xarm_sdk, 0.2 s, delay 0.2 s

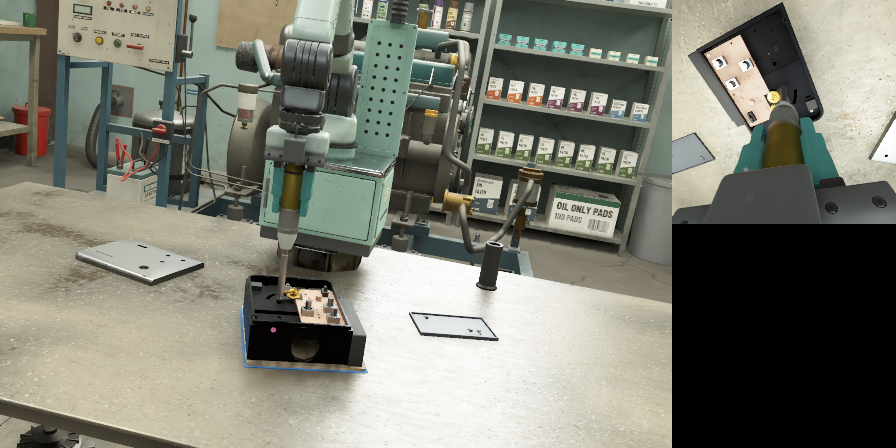R 448 24 223, 0 1 -100, 12 -99 -1, 34. Camera 1536 284 501, -95 -16 -26, -20 97 14
arm.set_servo_cartesian([447.8, 24.3, 223.3, -179.6, -0.1, 6.6])
arm.set_gripper_position(303)

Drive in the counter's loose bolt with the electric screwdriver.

arm.set_servo_cartesian([446.1, 23.6, 219.3, -179.8, 0.2, 6.6])
arm.set_gripper_position(6)
